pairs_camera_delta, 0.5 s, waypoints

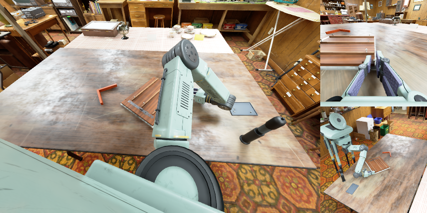R 154 -102 687, -77 -32 56, 61 -63 47, 12. Base. Head 19 53. Camera 1285, 0 -60 -80

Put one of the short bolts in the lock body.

position x=+0 y=+3 z=+4
